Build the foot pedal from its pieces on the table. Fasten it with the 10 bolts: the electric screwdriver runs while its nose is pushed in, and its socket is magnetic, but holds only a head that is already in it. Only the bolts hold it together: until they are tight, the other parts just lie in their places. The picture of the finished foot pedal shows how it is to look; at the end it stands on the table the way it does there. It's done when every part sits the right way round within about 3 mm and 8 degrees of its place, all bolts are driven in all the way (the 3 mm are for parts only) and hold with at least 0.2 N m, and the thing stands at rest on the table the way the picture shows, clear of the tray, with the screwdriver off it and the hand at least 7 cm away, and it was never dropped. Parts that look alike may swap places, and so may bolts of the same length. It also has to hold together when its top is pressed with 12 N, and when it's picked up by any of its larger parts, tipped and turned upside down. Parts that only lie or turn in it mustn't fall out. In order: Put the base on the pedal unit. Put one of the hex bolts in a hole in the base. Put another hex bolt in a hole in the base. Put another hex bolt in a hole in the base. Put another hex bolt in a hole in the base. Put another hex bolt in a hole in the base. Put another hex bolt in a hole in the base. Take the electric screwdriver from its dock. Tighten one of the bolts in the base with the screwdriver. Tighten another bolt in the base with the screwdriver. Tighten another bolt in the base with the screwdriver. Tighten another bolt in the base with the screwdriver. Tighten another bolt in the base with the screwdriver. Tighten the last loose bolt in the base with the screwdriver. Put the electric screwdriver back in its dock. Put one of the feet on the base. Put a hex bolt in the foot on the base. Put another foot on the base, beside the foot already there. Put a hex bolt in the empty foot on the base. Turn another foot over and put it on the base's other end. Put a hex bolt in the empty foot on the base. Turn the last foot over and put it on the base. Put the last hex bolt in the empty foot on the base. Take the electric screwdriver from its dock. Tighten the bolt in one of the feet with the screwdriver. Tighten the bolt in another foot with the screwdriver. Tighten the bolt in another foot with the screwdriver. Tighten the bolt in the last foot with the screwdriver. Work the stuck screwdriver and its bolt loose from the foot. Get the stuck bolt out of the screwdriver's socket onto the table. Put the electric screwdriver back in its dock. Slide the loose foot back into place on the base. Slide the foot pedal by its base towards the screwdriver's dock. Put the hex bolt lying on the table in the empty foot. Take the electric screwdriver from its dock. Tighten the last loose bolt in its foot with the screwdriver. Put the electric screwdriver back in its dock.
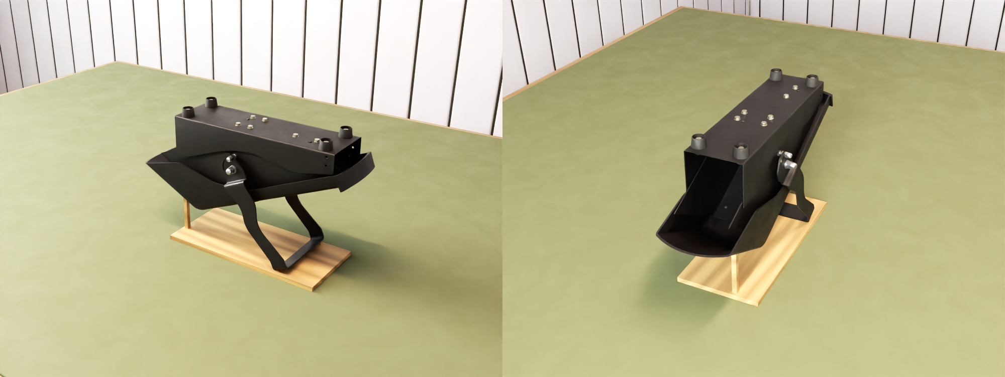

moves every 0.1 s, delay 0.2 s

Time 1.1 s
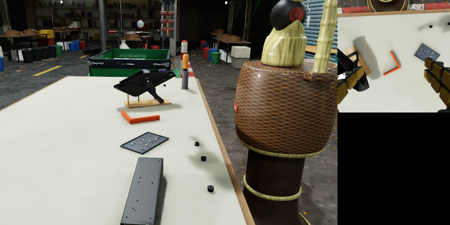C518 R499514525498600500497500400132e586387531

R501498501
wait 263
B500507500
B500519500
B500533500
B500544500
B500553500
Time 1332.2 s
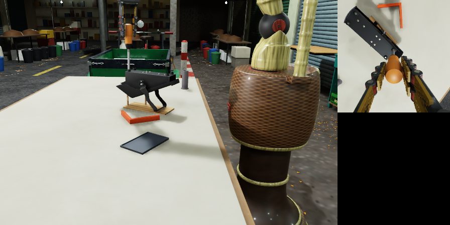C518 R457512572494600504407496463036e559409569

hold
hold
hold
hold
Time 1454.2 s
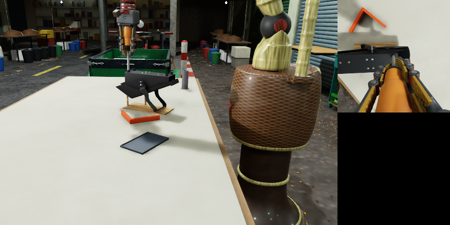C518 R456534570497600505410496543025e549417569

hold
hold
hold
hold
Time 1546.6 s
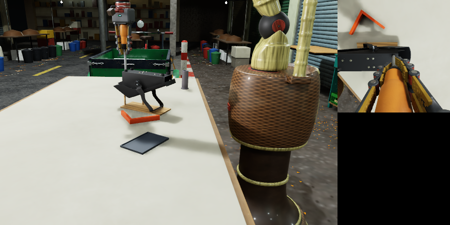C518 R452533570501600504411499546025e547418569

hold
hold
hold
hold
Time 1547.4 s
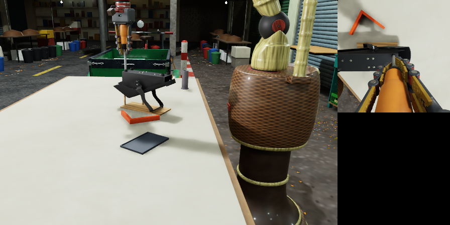C518 R452533570501600504411499546025e547418570

hold
hold
hold
hold
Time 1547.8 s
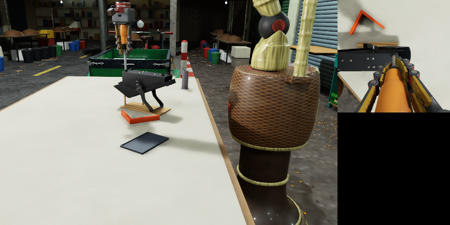C518 R452533570501600504411499546025e547418569

hold
hold
hold
hold
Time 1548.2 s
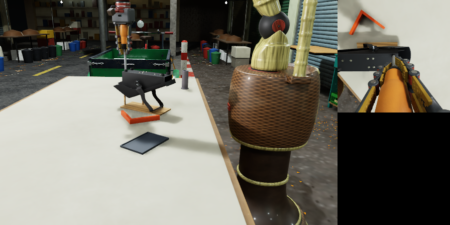C518 R452533570501600504411499546025e547418570

hold
hold
hold
hold
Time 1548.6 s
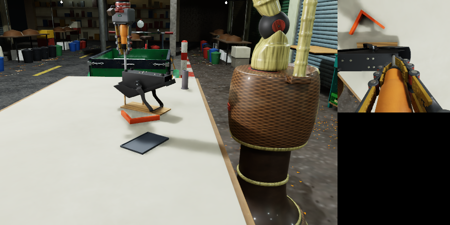C518 R452533570501600504411499546025e547418569

hold
hold
hold
hold
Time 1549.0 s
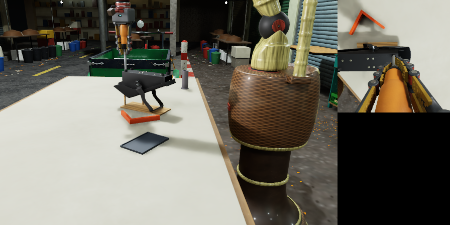C518 R452533570501600504411499546025e547418569

hold
hold
hold
hold
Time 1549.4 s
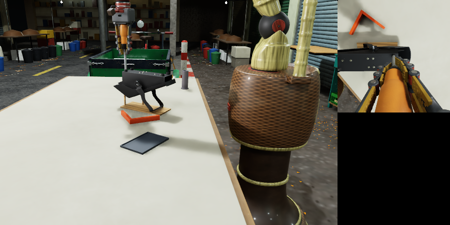C518 R452533570501600504411499546025e547418570

hold
hold
hold
hold
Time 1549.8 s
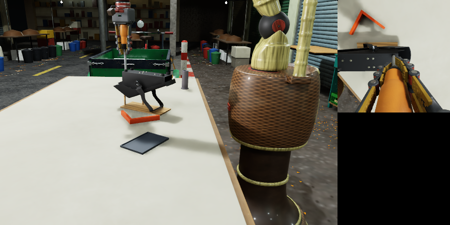C518 R452533570501600504411499546025e547418570

hold
hold
hold
hold
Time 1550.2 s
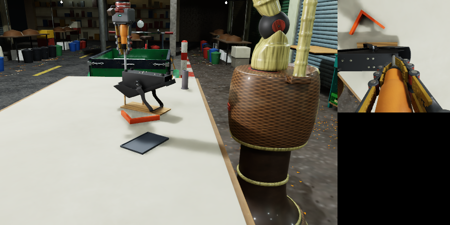C518 R452533570501600504411499546025e547418569

hold
hold
hold
hold
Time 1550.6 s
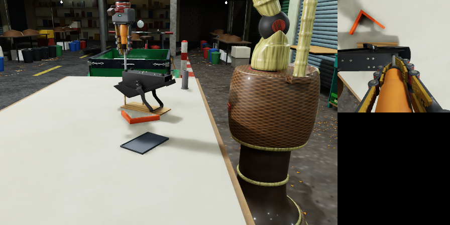C518 R452533570501600504411499546025e547418569

hold
hold
hold
hold
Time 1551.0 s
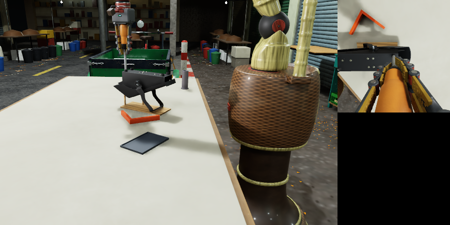C518 R452533570501600504411499546025e547418569

hold
hold
hold
hold
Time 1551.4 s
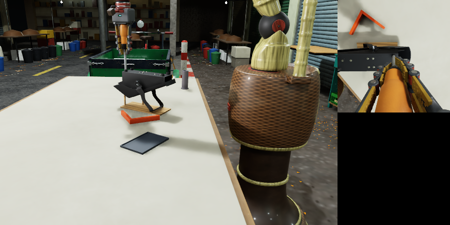C518 R452533570501600504411499546025e547418570

hold
hold
hold
hold
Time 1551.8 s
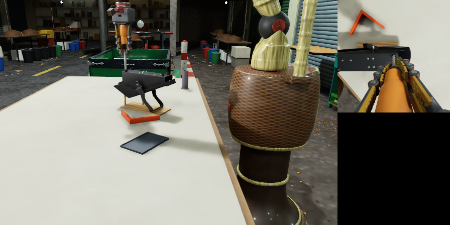C518 R452533570501600504411499546025e547418569

hold
hold
hold
hold
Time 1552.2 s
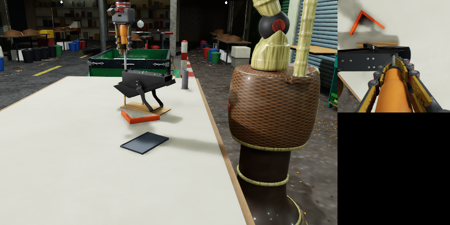C518 R452533570501600504411499546025e547418570

hold
hold
hold
hold
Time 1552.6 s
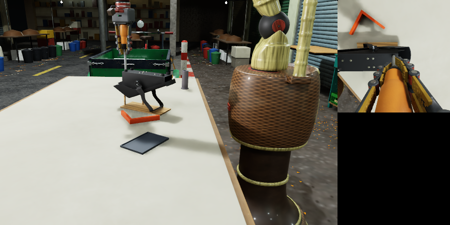C518 R452533570501600504411499546025e547418570

hold
hold
hold
hold
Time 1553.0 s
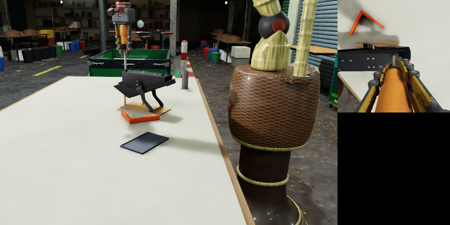C518 R452533570501600504411499546025e547418570

hold
hold
hold
hold
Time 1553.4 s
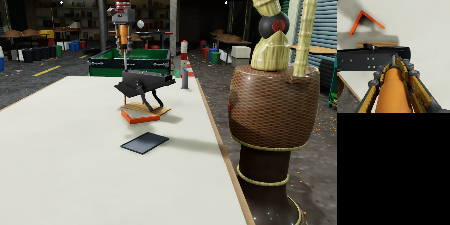C518 R452533570501600504411499546025e547418570

hold
hold
hold
hold
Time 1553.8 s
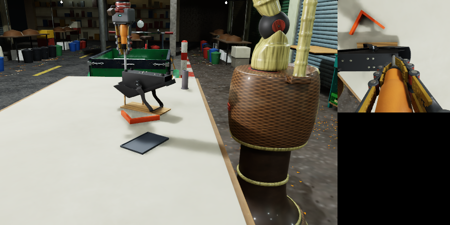C518 R452533570501600504411499546025e547418570

hold
hold
hold
hold
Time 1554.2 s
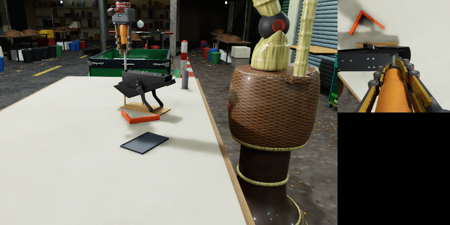C518 R452533570501600504411499546025e547418570

hold
hold
hold
hold
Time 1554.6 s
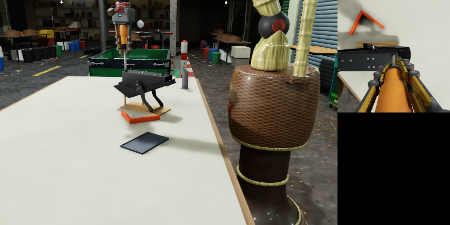C518 R452533570501600504411499546025e547418569

hold
hold
hold
hold
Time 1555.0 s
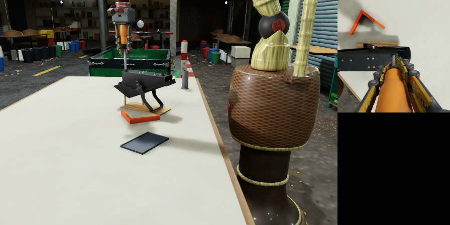C518 R452533570501600504411499546025e547418569

hold
hold
hold
hold
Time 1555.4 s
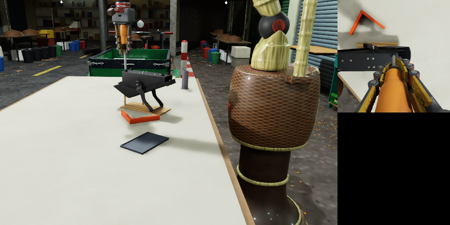C518 R452533570501600504411499546025e547418570

hold
hold
hold
hold
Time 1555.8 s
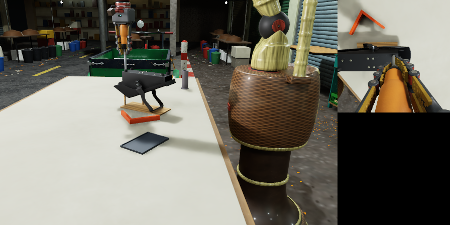C518 R452533570501600504411499546025e547418570

hold
hold
hold
hold
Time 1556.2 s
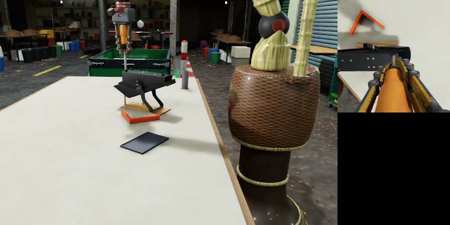C518 R452533570501600504411499546025e547418570

hold
hold
hold
hold
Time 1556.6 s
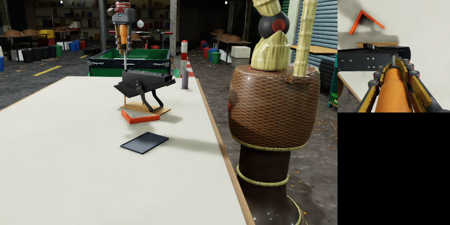C518 R452533570501600504411499546025e547418569

hold
hold
hold
hold
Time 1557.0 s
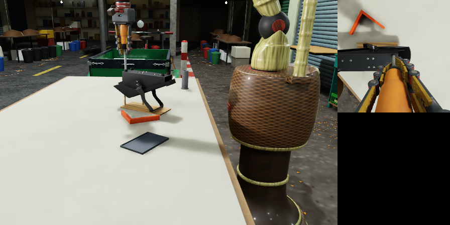C518 R452533570501600504411499546025e547418570

hold
hold
hold
hold
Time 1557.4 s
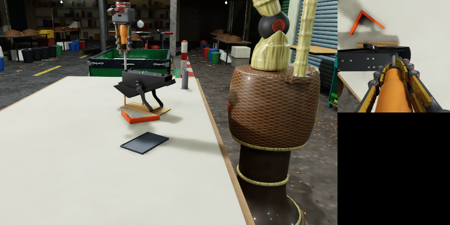C518 R452533570501600504411499546025e547418570

hold
hold
hold
hold
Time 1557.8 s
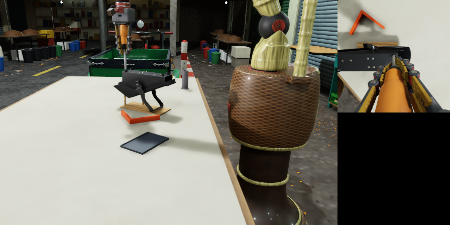C518 R452533570501600504411499546025e547418570

hold
hold
hold
hold
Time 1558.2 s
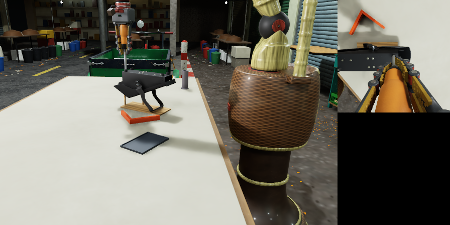C518 R452533570501600504411499546025e547418569

hold
hold
hold
hold
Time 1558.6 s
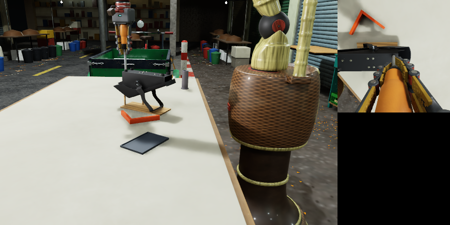C518 R452533570501600504411499546025e547418570

hold
hold
hold
hold
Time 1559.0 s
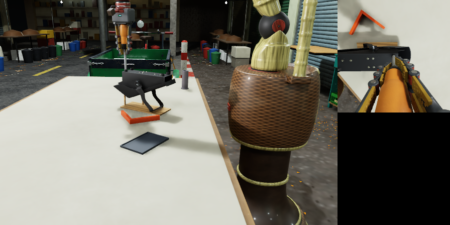C518 R452533570501600504411499546025e547418569

hold
hold
hold
hold
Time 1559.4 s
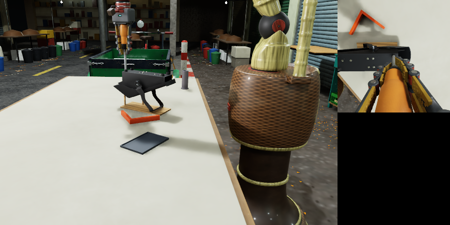C518 R452533570501600504411499546025e547418570

hold
hold
hold
hold
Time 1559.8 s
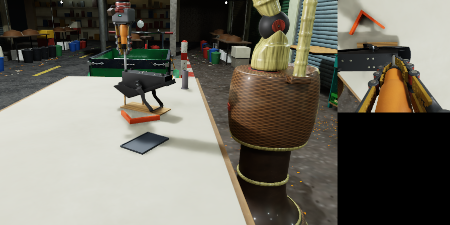C518 R452533570501600504411499546025e547418570

hold
hold
hold
hold
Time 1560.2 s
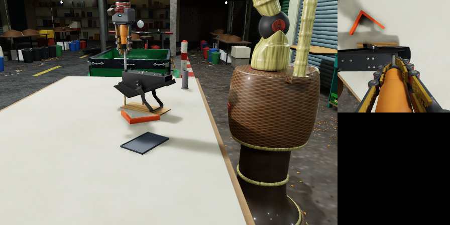C518 R452533570501600504411499546025e547418570

hold
hold
hold
hold
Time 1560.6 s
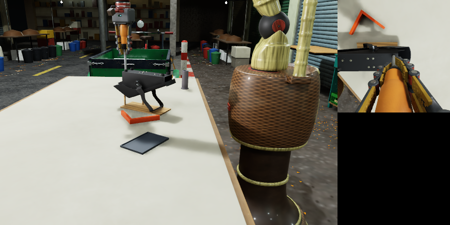C518 R452533570501600504411499546025e547418570

hold
hold
hold
hold
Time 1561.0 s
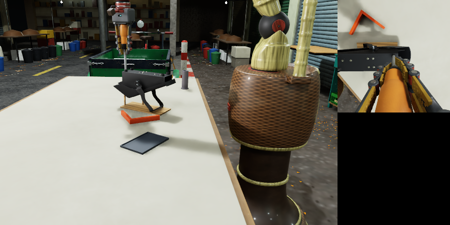C518 R452533570501600504411499546025e547418570

hold
hold
hold
hold
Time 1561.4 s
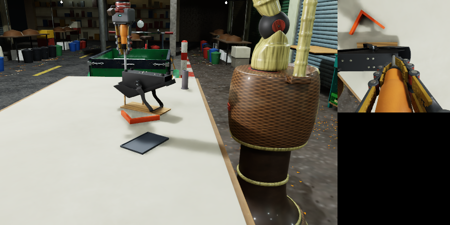C518 R452533570501600504411499546025e547418570

hold
hold
hold
hold
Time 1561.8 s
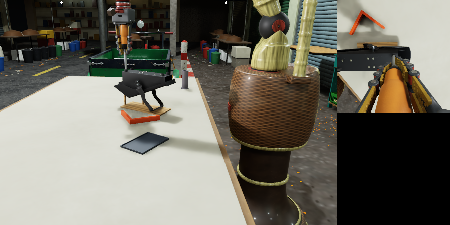C518 R452533570501600504411499546025e547418569

hold
hold
hold
hold
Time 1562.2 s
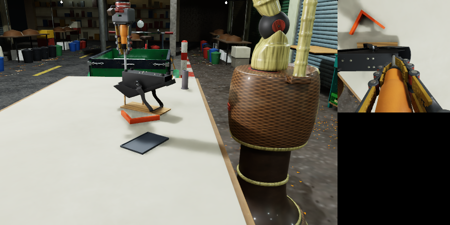C518 R452533570501600504411499546025e547418570

hold
hold
hold
hold
